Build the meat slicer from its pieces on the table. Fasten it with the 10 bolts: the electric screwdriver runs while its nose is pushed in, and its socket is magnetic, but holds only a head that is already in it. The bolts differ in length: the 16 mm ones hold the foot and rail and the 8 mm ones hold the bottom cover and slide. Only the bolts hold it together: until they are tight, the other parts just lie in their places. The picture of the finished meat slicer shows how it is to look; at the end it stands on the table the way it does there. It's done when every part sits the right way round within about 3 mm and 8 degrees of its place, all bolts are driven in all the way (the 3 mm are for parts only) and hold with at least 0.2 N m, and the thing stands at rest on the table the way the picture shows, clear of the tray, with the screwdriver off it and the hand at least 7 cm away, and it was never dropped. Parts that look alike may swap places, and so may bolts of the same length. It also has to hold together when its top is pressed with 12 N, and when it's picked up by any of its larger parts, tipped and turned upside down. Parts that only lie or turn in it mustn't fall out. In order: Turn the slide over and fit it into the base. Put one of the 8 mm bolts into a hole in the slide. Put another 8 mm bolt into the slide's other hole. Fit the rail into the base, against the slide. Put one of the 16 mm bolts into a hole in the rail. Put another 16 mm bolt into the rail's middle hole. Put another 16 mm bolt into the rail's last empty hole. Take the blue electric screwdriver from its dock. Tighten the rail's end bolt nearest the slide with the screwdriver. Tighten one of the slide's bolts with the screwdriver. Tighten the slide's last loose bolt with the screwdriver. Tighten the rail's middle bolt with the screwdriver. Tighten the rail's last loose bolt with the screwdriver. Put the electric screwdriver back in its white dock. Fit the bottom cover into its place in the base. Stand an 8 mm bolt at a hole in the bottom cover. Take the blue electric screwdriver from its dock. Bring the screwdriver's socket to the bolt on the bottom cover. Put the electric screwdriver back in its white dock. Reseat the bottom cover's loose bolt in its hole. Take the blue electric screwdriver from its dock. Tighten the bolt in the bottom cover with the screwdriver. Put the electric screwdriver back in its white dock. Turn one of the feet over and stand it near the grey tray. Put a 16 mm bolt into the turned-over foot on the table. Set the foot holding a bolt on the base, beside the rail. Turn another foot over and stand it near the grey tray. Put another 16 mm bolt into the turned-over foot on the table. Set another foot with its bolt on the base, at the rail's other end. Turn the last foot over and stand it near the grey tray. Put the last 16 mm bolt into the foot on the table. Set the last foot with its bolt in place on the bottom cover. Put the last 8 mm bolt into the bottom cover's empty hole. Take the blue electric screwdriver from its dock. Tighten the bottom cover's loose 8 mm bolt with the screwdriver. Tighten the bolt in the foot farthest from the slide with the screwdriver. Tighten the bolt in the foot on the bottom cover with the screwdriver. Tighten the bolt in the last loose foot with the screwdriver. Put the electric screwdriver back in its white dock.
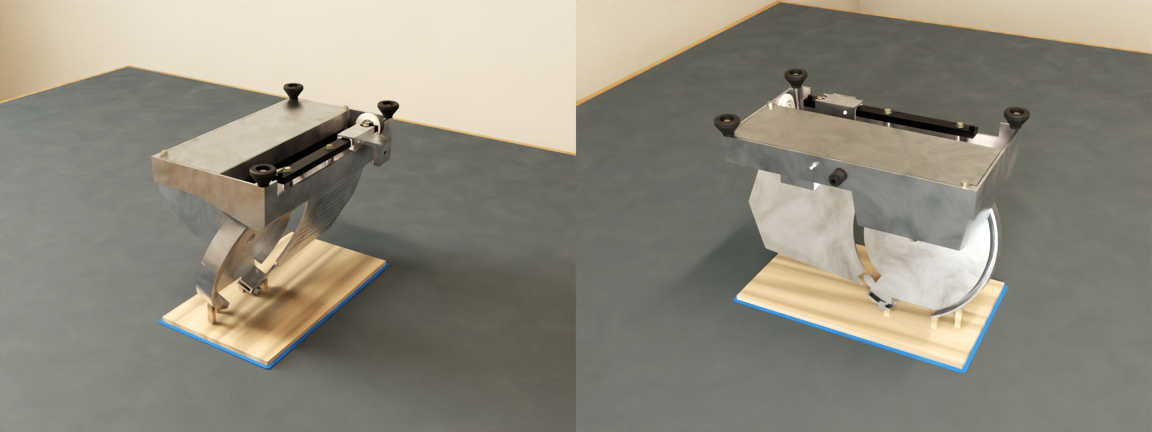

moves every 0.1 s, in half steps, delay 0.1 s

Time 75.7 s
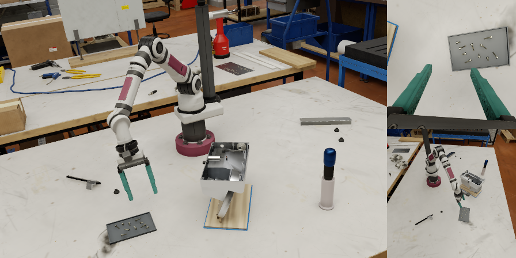C526 R439685503515596475402512488070

R450538500488500518500
R468524500493500512500
R483514502
hold
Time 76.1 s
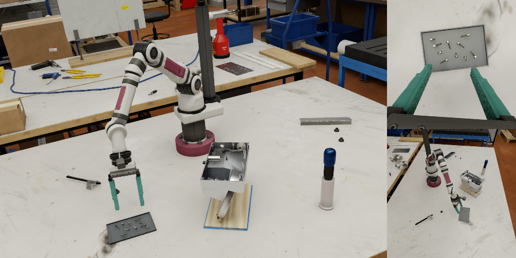C526 R430692503506595468401501487070

hold
R501500498499500502500
hold
hold
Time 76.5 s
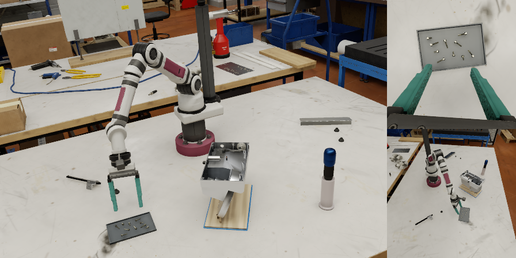C526 R429693503504595468401500487070

hold
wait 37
R502492501498498499500
R503482499496496498500
R503470499491492495500
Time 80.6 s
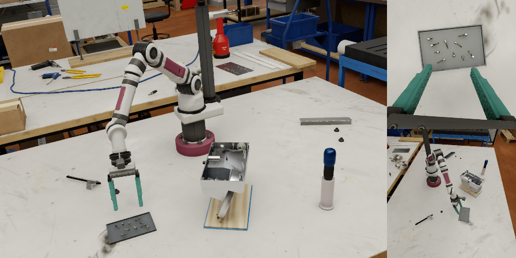C526 R429691503505594467401500486070

R504456497487486491500
R508448498482482488500
R511448497478480486500
R513456498476480485500
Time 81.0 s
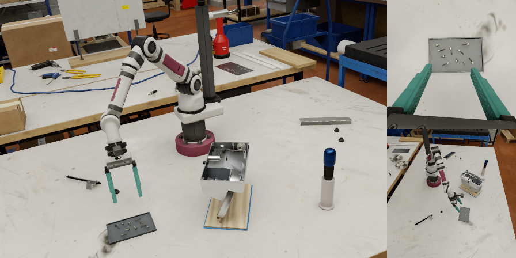C526 R431681502518588456404506473070

R514464499474480485460
R516474500474482485460
R515484502472484485460
R512494502469488485469
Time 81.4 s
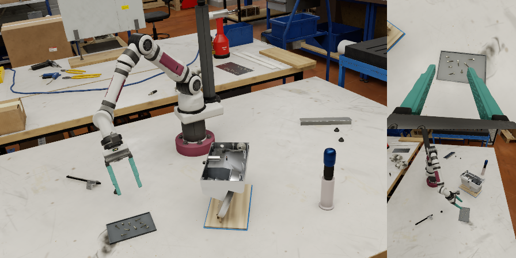C526 R434675502531578445409509461050

R508502502468492487500
R500514500468496487500
R491524500467500489500
R481538501467506493500
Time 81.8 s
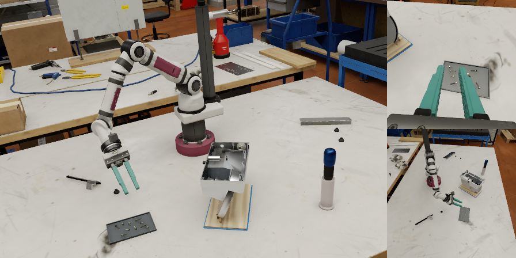C526 R435677502541559431411508454026

R473550499468510496500
R472556496472512496500
R474560493478512499500
R482556490486510501500
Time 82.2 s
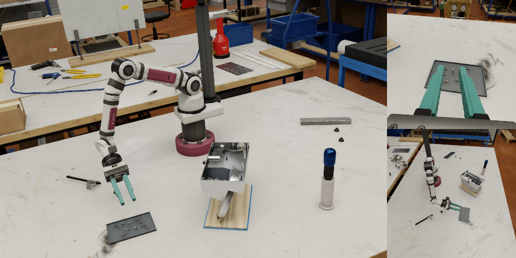C526 R429689500537539416408501460026

R491548488492506502500
R497536489
R501522494
R502510496502502501500
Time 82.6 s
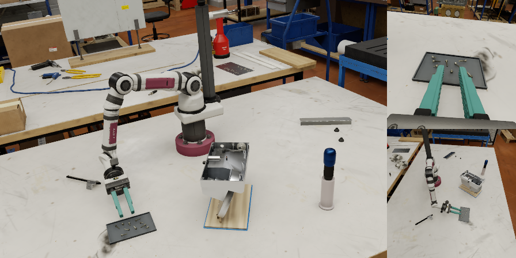C526 R428697498535535413407499462026

R501504498
hold
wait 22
R501500498
R501502494500502500484
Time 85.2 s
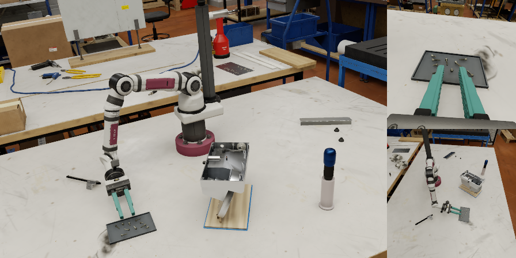C526 R428697498534536413407499463026

R503504490
R503504486500502500500
R504506484500502500500
R503508486500502500500
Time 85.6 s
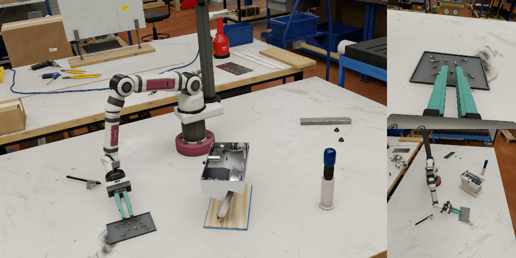C526 R429698496533536413407499464010

R501508489500502500500
R502508492500502500500
R502508496
R501508498
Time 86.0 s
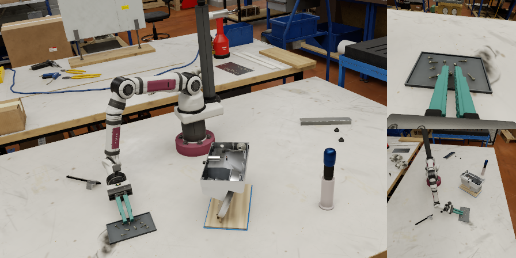C526 R430700493532536412406499465010

hold
R500502500
hold
R500500500500500500490
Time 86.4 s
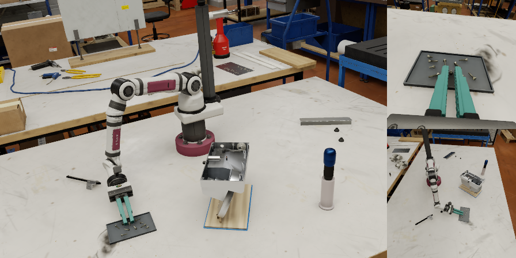C526 R430701493532536412406499465010

hold
hold
hold
hold
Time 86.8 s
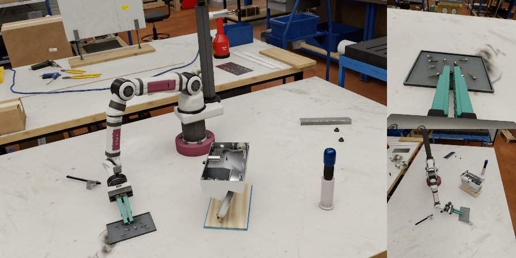C526 R430701493532536412406499465006

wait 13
R500496500
R501488498
R503476499499498502500
R508464498498496504500
R519456495498490508500
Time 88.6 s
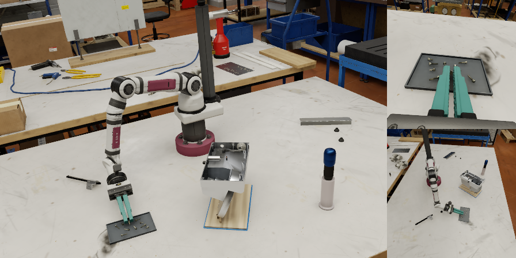C526 R430697493532536412406498465006

R530452491495484513500
R539450492493478517500
R546450491491474520500
R549452490492472523500
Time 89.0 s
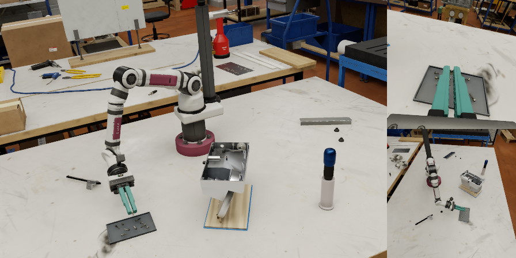C526 R436688492537537415411489456006

R548456492492472523500
R550458493490472522500
R549458495487472523500
R548460497489470524500
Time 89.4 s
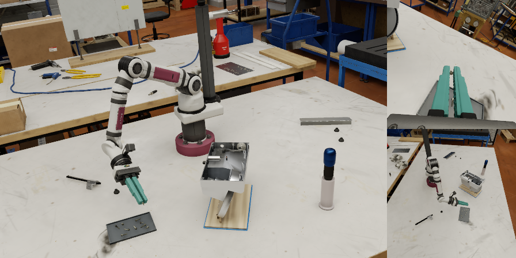C526 R447677490548539422427469439006

R545462497490472522500
R545464497488472521500
R544466499487472523500
R541468500487474523500
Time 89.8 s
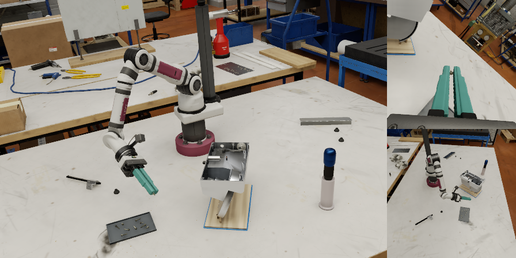C526 R457669489557542429448452429006

R540470502487474523500
R540472502487472523500
R539474503488472521500
R538474505488474521500
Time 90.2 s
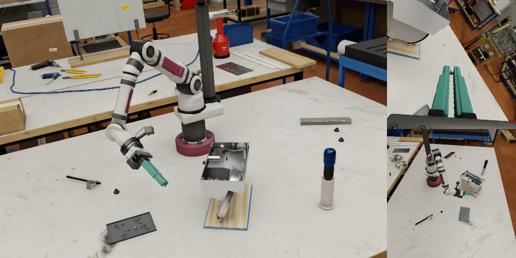C526 R466663489562547437473438427006

R536476506487474523500
R536478506487472523500
R536478506486472522500
R533480507487474520500
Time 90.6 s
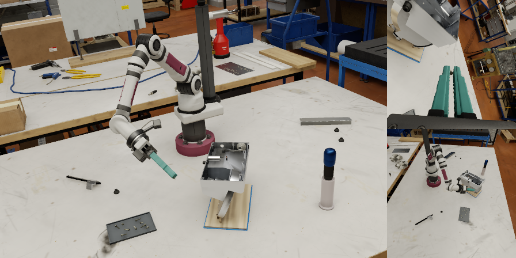C526 R473657490566552445498428430006

R532480508487474520500
R532482508486472522500
R532486508486472522500
R530486508487472520500
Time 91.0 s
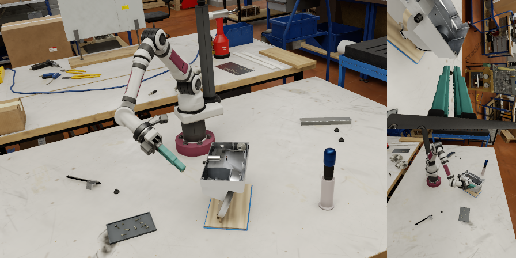C526 R480653492567557453524423441006

R529486509487472520500
R528488511487472520500
R528488511487474520500
R526488510487472520500
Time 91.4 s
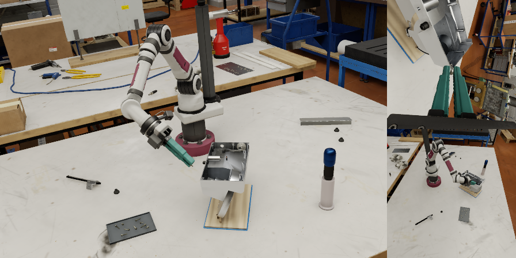C526 R486651494567562460544423454006

R524490511487472520500
R525490512487472520500
R525490512487472520500
R523494513489472519500
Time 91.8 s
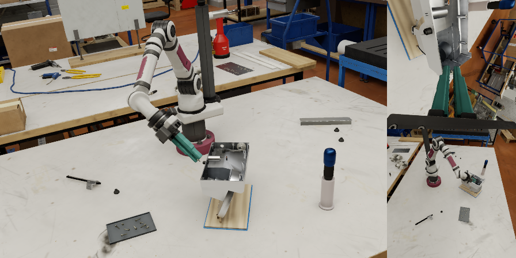C526 R492648496564569466563427473006

R520496513489472519500
R520496513488470518500
R520496513488470518500
R518496512488470518500
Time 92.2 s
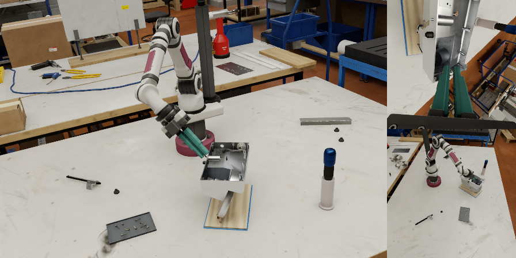C526 R497647499560576474578438498006

R517496514488470518500
R516498516489470519500
R516498516489470519500
R515498515490470518500
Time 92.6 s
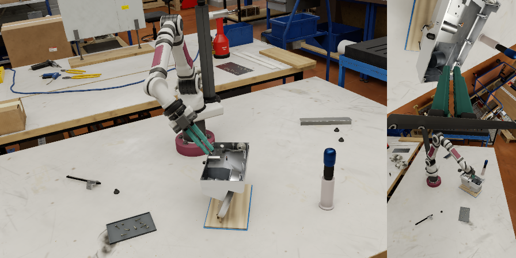C526 R500646502555581479584448519006

R514500517490470518500
R513502518490470518500
R513502518490470518500
R512502520491468516500
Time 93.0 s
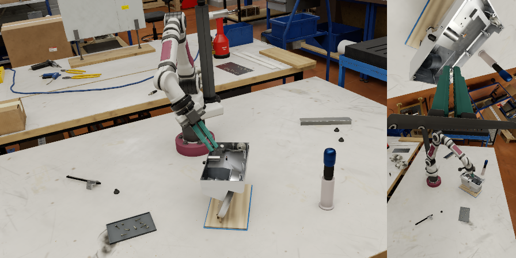C526 R504646505547587484583462542006

R512504520491468516500
R509504521493468517500
R508504523493468517500
R508504523493468517500
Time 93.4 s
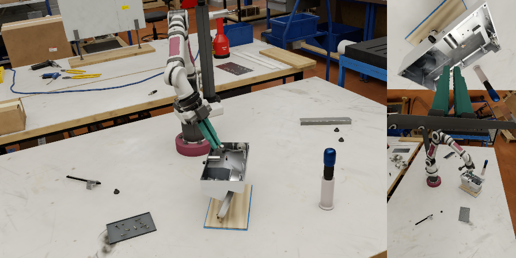C526 R506646511539592489572477565006

R506506522493468517500
R505508523496468516500
R505508523496468516500
R504508523496466516500
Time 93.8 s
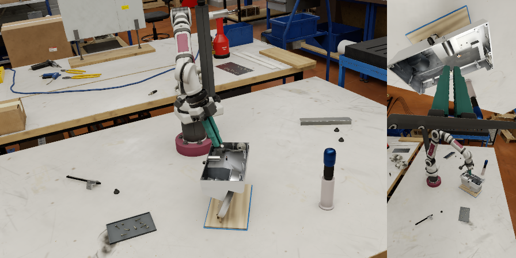C526 R508648515530595492559488580006

R503508524496466516500
R502508526498468515500
R500510525498468515500
R499512527498468515500
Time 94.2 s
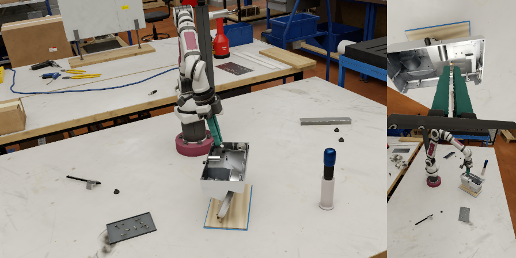C526 R508650521519598496535497594006

R498516524499470513500
R498524520500476512500
R498528512501482507500
R499532506501490503500
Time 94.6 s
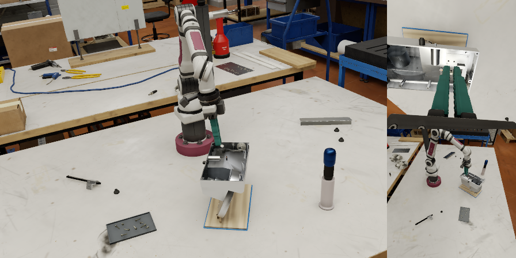C526 R508653526511599498517500599006

R499530502
R499522502
R500512500
R500504500
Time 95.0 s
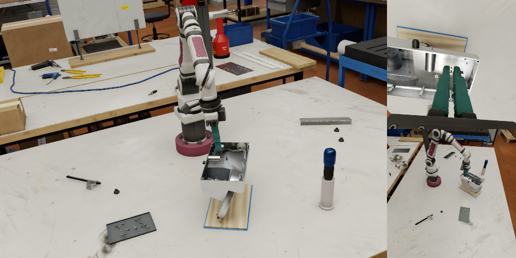C526 R508660527510600499512500599006

hold
R500500500499498502500
hold
R500500500500500500500
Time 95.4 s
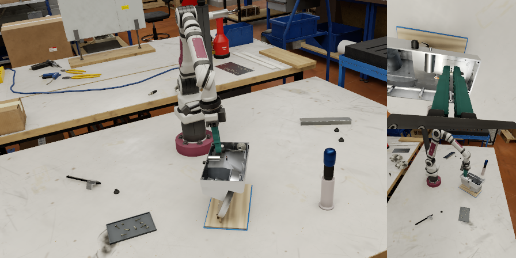C526 R508660527509600498511501599006

hold
hold
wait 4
R500502500
R497504501
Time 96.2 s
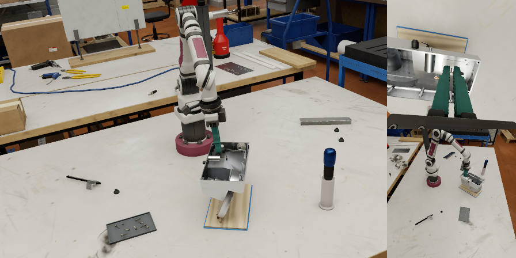C526 R508660527509600498512500599006

R497504501
R496506503
R496508503
R497508501
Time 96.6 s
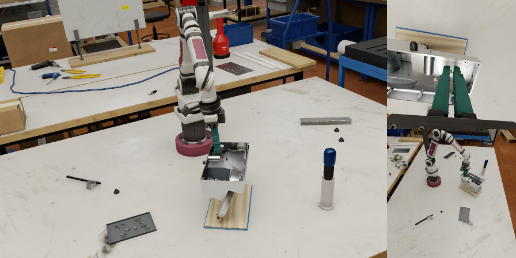C526 R507662527509600498512500599006

R498506499
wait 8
R500504500
hold
hold
hold
hold
hold
hold
hold
R500502500
hold
R501498498
R503496499499500502500
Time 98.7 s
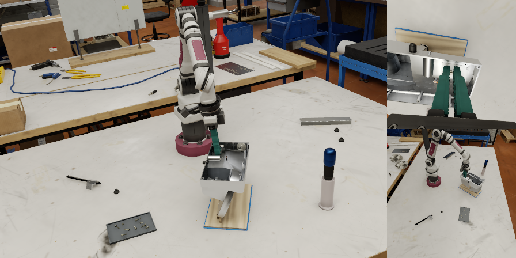C526 R507662527509600498512500599006

hold
R503498499499500502500
R503500499498500504500
R504500500
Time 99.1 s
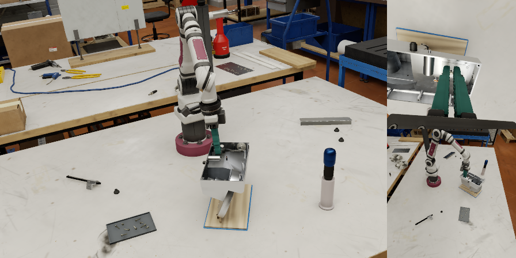C526 R507662527508600498512501599006

R504502500
hold
R500504500
R500504500
